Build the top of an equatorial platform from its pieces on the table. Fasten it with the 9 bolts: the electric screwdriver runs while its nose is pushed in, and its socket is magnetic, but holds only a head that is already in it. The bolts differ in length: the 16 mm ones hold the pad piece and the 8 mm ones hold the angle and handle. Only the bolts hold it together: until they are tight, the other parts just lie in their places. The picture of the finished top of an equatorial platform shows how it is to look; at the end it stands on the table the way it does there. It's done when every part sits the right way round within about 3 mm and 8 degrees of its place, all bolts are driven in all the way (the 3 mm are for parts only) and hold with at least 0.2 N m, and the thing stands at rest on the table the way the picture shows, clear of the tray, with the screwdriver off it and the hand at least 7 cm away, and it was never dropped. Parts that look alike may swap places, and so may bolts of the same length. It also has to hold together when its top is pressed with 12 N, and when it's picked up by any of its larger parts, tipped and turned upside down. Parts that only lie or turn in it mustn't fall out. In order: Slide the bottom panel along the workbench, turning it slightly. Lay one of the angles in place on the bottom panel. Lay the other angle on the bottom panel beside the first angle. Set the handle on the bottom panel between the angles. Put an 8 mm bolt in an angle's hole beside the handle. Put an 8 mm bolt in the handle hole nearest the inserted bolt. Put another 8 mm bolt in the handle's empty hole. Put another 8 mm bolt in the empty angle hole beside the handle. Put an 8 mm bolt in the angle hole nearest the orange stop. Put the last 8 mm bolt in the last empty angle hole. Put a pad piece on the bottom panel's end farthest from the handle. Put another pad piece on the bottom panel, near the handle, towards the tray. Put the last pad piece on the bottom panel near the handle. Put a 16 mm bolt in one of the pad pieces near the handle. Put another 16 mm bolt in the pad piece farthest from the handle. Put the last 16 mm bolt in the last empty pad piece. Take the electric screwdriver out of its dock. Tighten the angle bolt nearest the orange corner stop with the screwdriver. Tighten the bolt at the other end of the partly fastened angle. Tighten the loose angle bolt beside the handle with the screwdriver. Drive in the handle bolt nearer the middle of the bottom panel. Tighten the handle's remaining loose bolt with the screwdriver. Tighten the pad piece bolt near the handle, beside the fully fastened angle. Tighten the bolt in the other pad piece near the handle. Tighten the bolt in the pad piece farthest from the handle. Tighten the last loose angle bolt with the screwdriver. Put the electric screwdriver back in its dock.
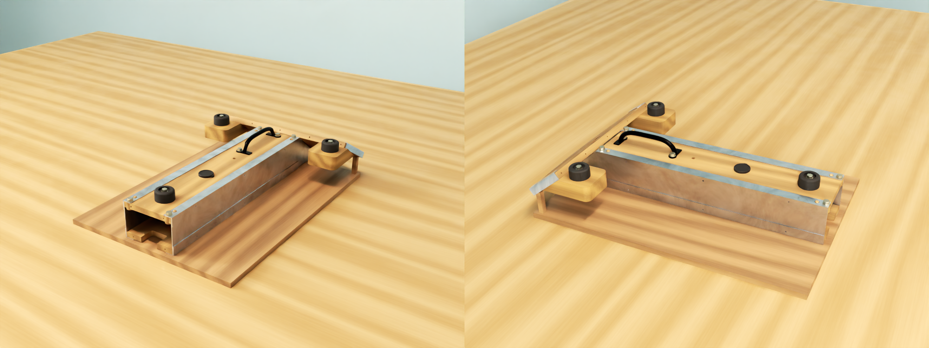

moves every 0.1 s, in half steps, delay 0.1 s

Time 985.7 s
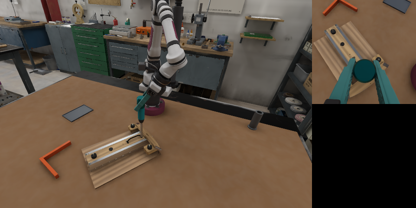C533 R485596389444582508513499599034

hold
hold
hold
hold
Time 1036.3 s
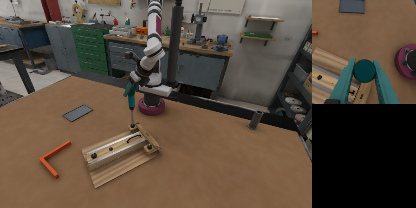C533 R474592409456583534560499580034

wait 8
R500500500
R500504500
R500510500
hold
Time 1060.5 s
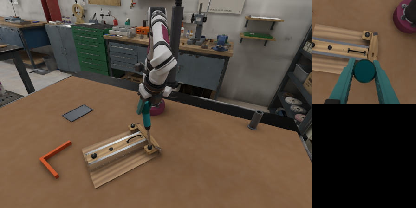C533 R493594378476589538579495562034

hold
hold
hold
hold
hold
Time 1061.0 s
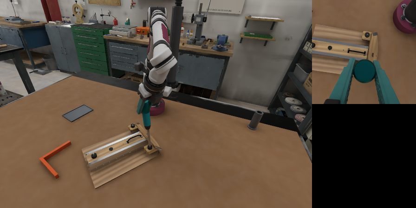C533 R493593379476589538579495561034

hold
hold
hold
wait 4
R500498500
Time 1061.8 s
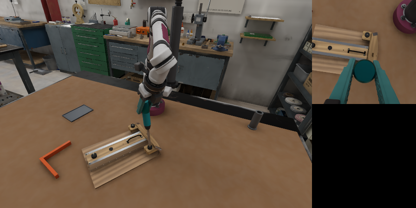C533 R493593379476589538579495561034

R500496500
R504492495505500504500
R511490489507500509500
R517492485508500512500
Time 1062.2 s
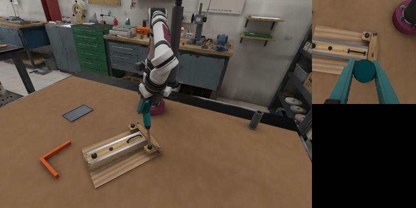C533 R493593378475589539579495561034

R521496487508500512500
R517498490507500509500
R512498492506500507500
R507498494
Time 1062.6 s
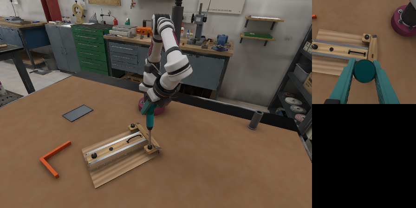C533 R497592376467583544579499561034

hold
R500502500
R500504500
hold
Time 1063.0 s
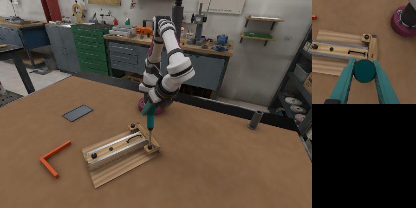C533 R498592375466583545579499561034

R500500500
hold
hold
hold
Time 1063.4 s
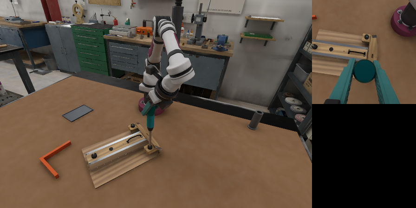C533 R498592375466583545579499561034

hold
hold
hold
hold
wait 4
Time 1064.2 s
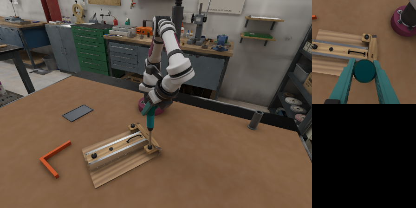C533 R498592375466583545579499561034

hold
hold
hold
hold
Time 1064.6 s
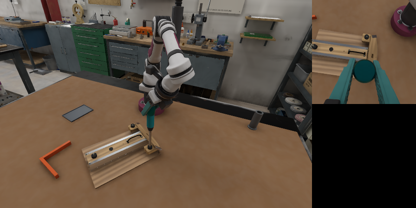C533 R498592375466583545579499561034

hold
hold
R500500500
R501506498
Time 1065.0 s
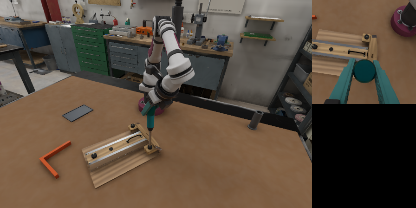C533 R498592375466583545579499561034

R501510498
hold
hold
hold
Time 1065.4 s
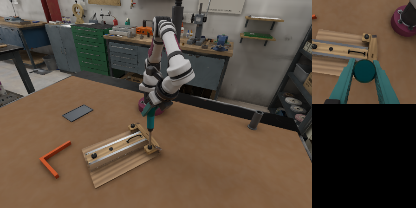C533 R498593375466582545579499561034

hold
hold
hold
hold
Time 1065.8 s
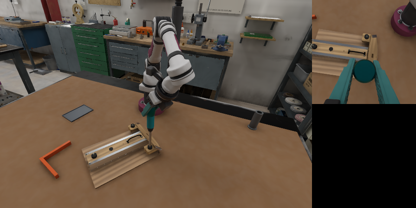C533 R498593375466582545579499561034

hold
R500506500
hold
R500506500
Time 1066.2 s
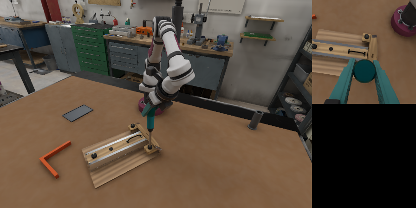C533 R498593375466582545579499561034

hold
hold
hold
hold
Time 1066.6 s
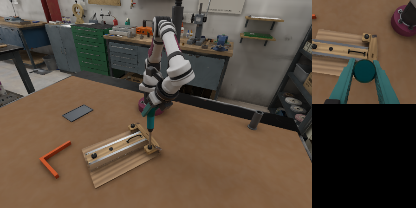C533 R498594375466582545579499561034

hold
hold
hold
R500506500
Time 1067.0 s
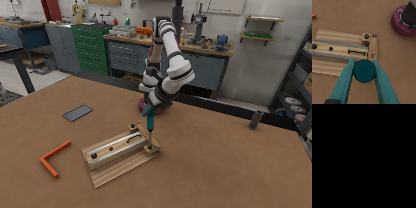C533 R498594375466582545579499561034

hold
hold
hold
hold
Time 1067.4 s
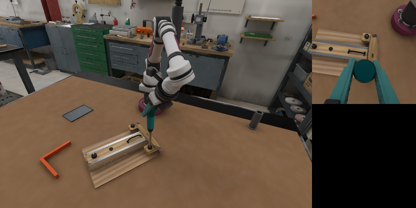C533 R498594375466583545579499561034

hold
hold
hold
hold
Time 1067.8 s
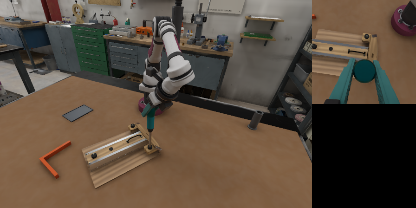C533 R498594375466583545579499561034

hold
hold
R500506500
hold
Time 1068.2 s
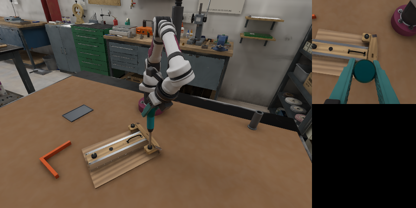C533 R498594375466583545579499561034

hold
hold
hold
hold
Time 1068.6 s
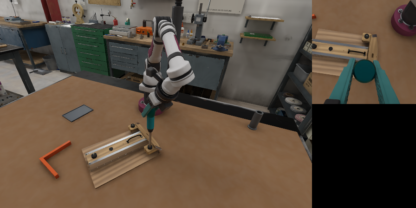C533 R498594375466583545579499561034

hold
hold
hold
R500506500
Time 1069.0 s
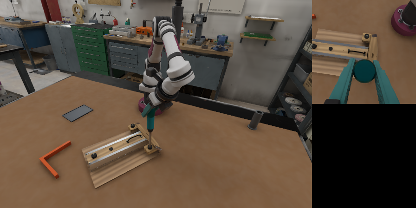C533 R498594375466583545579499561034

hold
R502506501
hold
hold
